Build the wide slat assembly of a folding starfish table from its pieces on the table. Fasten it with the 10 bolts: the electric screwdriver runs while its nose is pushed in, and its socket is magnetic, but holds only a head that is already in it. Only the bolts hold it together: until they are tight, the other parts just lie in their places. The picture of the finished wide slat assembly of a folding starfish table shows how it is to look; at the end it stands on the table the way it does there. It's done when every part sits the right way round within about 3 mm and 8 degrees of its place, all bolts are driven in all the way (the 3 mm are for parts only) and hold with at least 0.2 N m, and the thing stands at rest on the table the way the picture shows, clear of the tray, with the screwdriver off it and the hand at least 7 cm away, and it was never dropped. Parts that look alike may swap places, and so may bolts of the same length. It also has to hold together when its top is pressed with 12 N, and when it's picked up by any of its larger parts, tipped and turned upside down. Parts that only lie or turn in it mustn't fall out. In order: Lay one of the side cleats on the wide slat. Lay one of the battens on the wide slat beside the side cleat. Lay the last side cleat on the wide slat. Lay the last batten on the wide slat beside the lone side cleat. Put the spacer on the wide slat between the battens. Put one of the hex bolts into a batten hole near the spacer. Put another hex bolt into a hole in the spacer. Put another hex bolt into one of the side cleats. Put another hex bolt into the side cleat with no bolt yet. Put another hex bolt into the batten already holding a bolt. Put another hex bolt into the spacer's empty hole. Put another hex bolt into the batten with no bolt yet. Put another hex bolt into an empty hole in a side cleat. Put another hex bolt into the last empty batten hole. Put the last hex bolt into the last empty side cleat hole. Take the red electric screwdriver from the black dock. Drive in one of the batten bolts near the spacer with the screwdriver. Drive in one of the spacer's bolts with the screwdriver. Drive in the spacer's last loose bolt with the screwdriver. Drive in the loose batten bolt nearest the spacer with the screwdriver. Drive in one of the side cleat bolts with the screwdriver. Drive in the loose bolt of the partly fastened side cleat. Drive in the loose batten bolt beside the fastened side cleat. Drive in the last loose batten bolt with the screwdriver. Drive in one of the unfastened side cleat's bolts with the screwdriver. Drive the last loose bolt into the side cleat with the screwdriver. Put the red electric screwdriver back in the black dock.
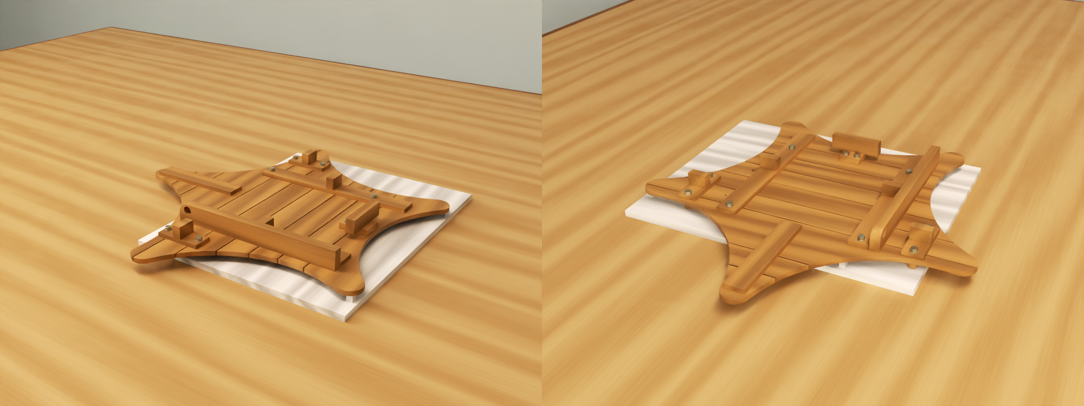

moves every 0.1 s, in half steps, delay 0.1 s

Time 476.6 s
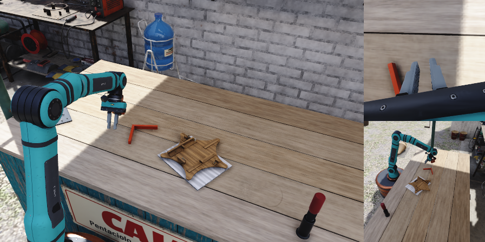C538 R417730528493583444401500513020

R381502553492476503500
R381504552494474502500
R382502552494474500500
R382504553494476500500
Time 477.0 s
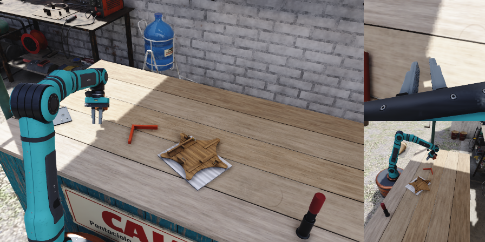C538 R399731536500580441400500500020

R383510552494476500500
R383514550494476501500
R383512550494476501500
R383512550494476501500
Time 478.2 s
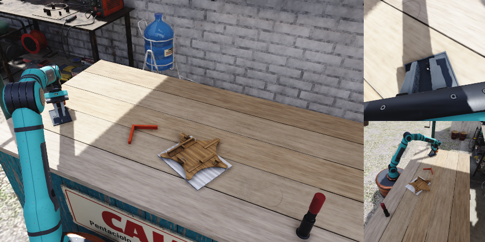C538 R345738560526574439408500461020

hold
hold
hold
R501498498
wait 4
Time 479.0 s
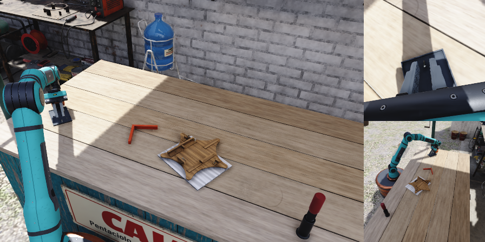C538 R344739560526574439408500460020

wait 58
R501498498500500500491
R502502495
R506506492500502500500
R507512490
R508514491
R506516492500502500500
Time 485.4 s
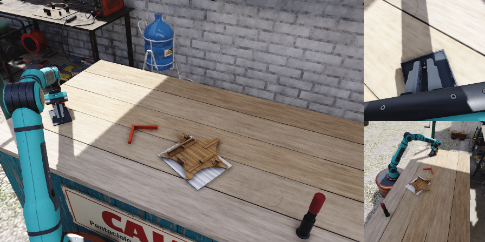C538 R345741559526574438408500461011

R504514495
R502510496
R501504498500500500489
hold
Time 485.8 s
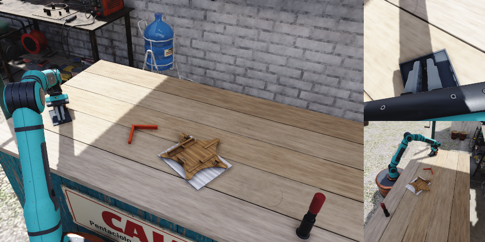C538 R346744559526574438408500462011

hold
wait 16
R501494498
R502488496
R502476494502500501500
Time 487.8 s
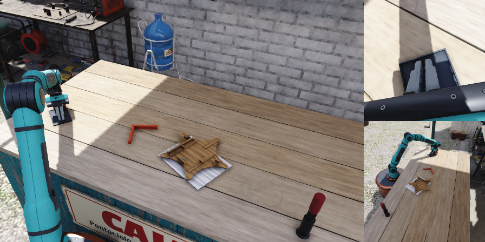C538 R346744559526574438408500462006

R508464492502498501500
R523458486506496502500
R543458481507494503500
R569462471511490505500
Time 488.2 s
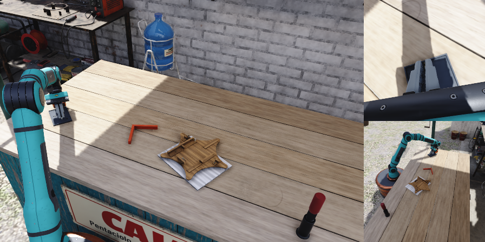C538 R348738557526575439408500460006

R590468465516486507500
R608478461519484511500
R621488461521482512500
R627492462523480512500
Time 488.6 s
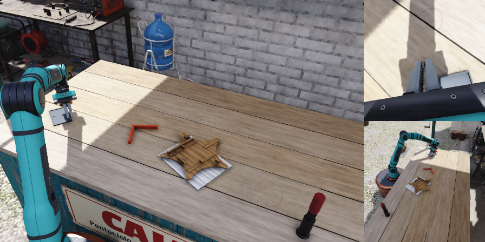C538 R363734552526582448411499454006

R630490466523480512500
R628486466522480513500
R630486465522480514500
R630488463522480514500
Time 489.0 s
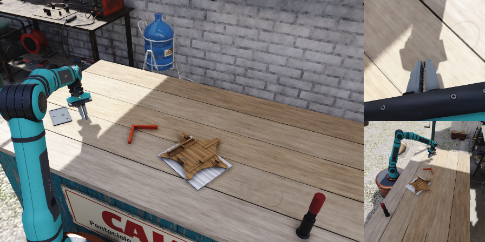C538 R382733547525588460416499445006

R631492463521480515500
R630492460521480516500
R630490458522482515500
R627486458521482515500
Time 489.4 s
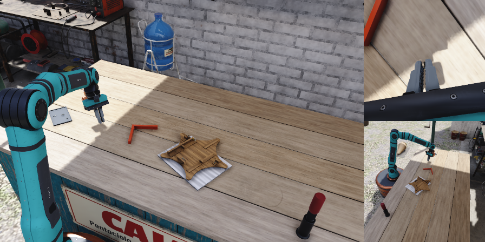C538 R406732540519595476424498435006

R626484460519482517500
R626486461519480518500
R628490464519480518500
R630492462517480517500
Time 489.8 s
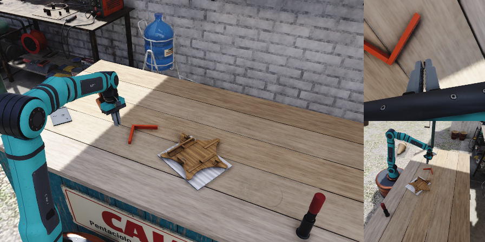C538 R428730534510599489432499427006

R631496460516482518500
R630496458516482518500
R628496459515482519500
R627496459515480519500
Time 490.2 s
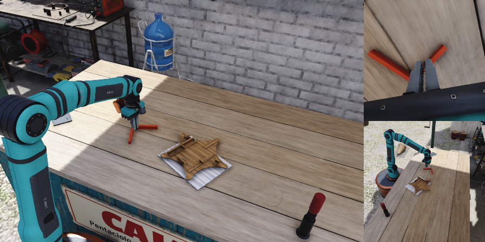C538 R450730527499600499440499420006

R626496459514480519500
R622496456513482520500
R618494454514482522500
R617496454513482522500
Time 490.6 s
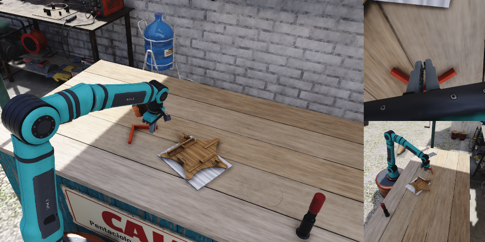C538 R471729521487599507450500413006

R617498455510482522500
R618502458509482522500
R619504462509480522500
R622508459508480523500
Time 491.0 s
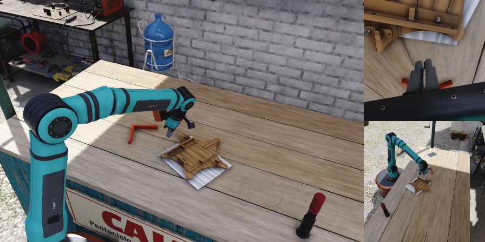C538 R491729513472595512460500408006

R623512457508480523500
R623514452507482523500
R620516451508482523500
R619516453507482523500
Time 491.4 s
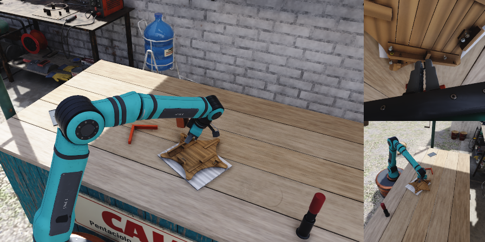C538 R510731507459591513469500405006

R619514456505482524500
R608516463504484522500
R592518465503486520500
R570520473503488516500
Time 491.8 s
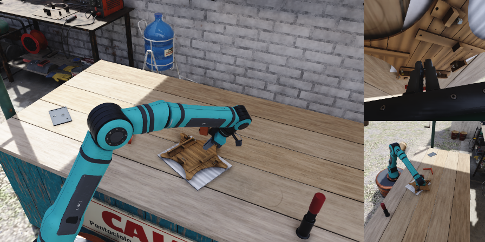C538 R533734499445583511480500402006

R549518478502490512500
R528514487
R513508492
R503504495
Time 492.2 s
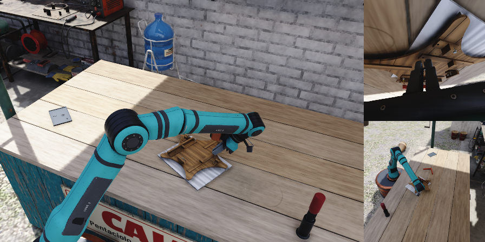C538 R541738496439579509486500401006

hold
hold
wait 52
R500498500
R500500502
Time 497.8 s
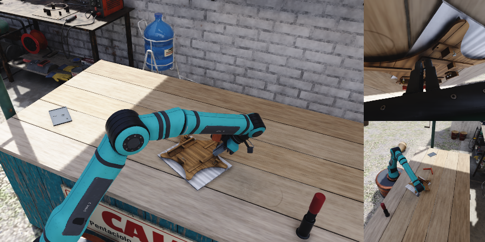C538 R542738495439579509486500401006

R500502502
R498502502
R498502500
hold
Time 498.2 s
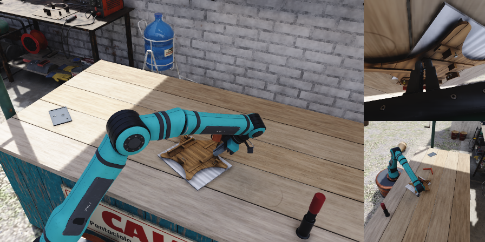C538 R542739496439579509486500401006

R498502498
R498502498
hold
hold
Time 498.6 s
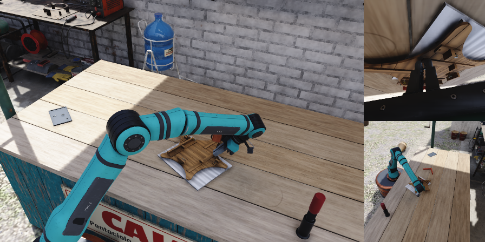C538 R542739496439578509486501401006

hold
hold
hold
hold
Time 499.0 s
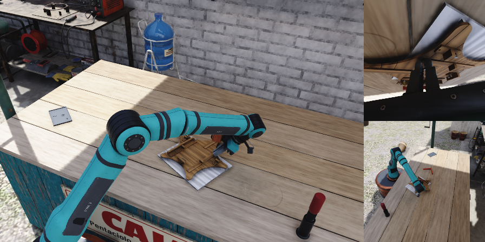C538 R542739496439578509486501401006

hold
hold
hold
hold
